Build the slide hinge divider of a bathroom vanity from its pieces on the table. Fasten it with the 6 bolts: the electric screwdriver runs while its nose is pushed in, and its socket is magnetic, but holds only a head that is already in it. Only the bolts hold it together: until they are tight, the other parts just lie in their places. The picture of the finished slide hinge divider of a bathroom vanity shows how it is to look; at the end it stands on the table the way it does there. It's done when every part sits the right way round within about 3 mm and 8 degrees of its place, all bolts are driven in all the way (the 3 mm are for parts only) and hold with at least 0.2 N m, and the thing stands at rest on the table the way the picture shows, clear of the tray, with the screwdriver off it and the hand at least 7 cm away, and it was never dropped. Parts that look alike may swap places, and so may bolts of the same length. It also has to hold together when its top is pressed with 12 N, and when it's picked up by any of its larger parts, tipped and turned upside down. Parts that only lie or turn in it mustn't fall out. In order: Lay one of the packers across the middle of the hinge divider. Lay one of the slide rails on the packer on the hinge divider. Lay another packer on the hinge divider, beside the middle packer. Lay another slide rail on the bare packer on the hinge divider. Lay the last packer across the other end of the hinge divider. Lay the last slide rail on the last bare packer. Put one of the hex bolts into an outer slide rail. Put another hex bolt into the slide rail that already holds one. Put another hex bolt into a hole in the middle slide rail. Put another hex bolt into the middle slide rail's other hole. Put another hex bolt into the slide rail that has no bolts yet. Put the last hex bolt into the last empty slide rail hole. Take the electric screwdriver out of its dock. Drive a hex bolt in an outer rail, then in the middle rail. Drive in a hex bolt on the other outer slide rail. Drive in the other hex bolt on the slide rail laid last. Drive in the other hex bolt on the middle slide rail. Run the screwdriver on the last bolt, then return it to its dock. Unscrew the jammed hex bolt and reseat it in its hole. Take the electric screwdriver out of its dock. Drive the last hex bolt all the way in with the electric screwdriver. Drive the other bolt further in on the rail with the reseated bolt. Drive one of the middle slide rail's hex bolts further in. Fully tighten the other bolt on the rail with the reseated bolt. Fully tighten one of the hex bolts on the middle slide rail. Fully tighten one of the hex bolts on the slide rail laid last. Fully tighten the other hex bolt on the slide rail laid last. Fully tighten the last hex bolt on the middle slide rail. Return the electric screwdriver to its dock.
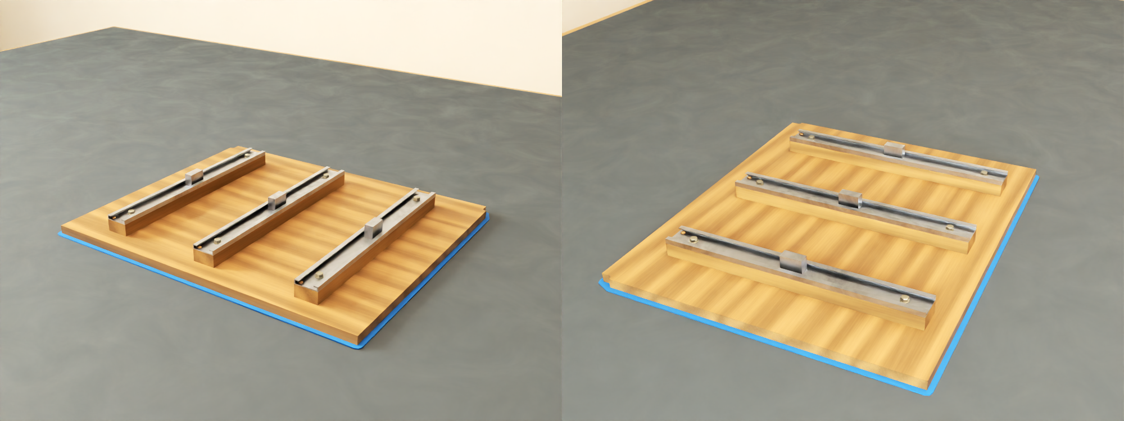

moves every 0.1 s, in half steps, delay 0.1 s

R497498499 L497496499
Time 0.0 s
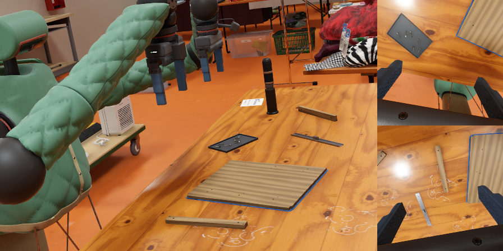C517 R480579566500600500539500592110e408578480 L507595679502600501461502408110e495593791

L497496499
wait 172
L497498499
hold
Le503498496
hold
Le500492500
Re501498497
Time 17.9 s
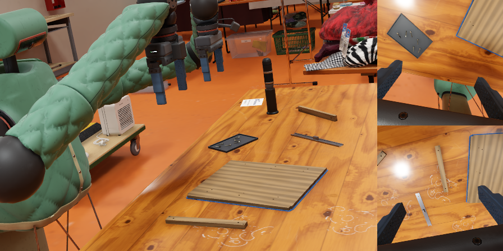C517 R480580566500600500539500592110e408577479 L507595679502600501461502408110e494592791

R497498499
Re500494496 Le500490500
L496500497e500488500
R497496499e500488496 Le499482503
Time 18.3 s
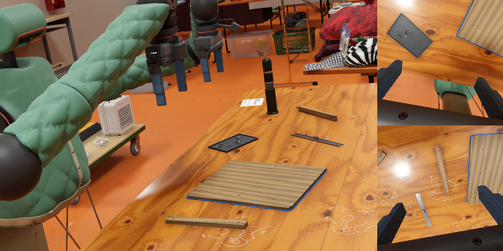C517 R480579566501600500539500592110e407574479 L507595678502600501461502408110e493588793

Le499486503
Le497482504
Re501492497 Le496480505
Re500492496 Le497480504
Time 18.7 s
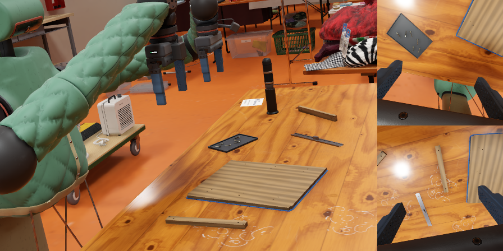C517 R480580566500600500539500592110e406571477 L507596678502600501461502408110e492584795

Re498486496 Le497478504
Re498486496 L497498499e497476504
Re498488496 Le497478504
Re498484496 Le497474504
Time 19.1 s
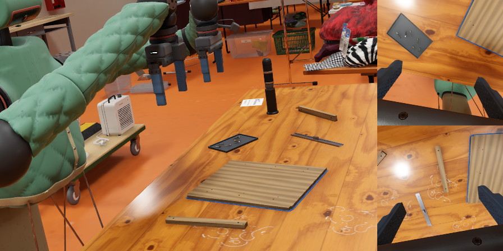C517 R480580566500600500539500592110e405568477 L507596679502600501461502408110e491580796

Re498484496 Le497472504
Re498482496 Le496472502
Re496482497 Le496472502
Re496482497 Le496470502
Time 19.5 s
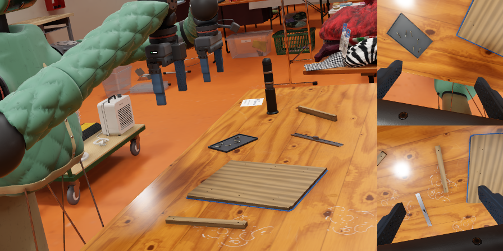C517 R480580566500600500539500592110e404563475 L507596679502600501461502408110e489573798

Re496482497 Le498470501
Re497482499 Le498470501
Re497482499 Le497472499
Re497480499 Le497468499
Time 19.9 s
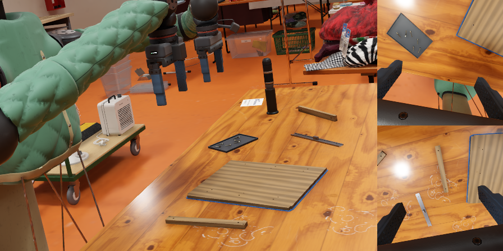C517 R480580566500600500539500592110e402558475 L507595678502600501461502408110e487566800

Re497482499 Le497470499
Re497482499 Le499470498
Re498482501 Le498472496
Re498484501 Le500474496
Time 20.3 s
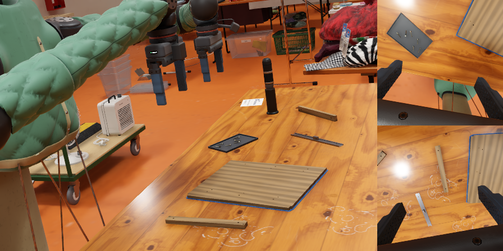C517 R480580566500600500539500592110e401553474 L507596679502600501461502408110e486558801

Re498484501 Le500474496
Re498482501 Le500474496
Re498484501 Le502476495
Re499484503 Le502476495
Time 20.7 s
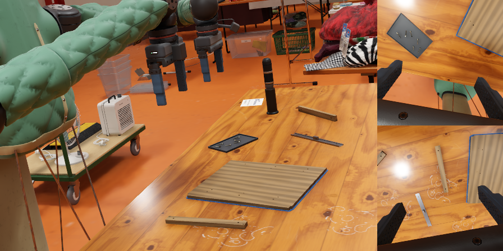C517 R480580566500600500539500592110e399549474 L507596679502600501461502408110e485552802

Re499486503 L497496499e502478495
Re499486503 Le504480494
Le504482494
Le504484494
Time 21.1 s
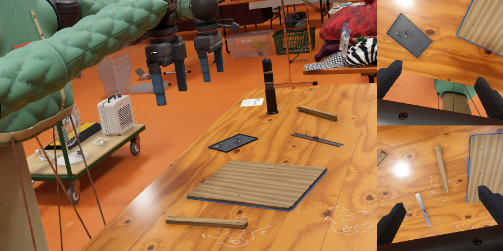C517 R480580566500600500539500592110e398544473 L507596679502600501461502408110e484546802

R497494499 L497494499
Re501492502 Le505486493
hold
Re501490502 Le505486493
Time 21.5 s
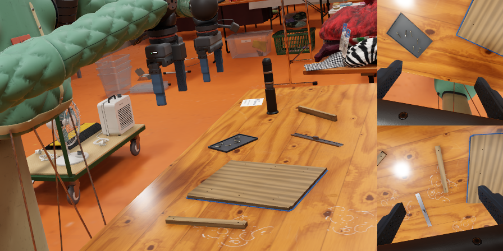C517 R480579566500600500539500592110e397542473 L507595679502600501461502408110e483543802

hold
hold
Le507498492
hold
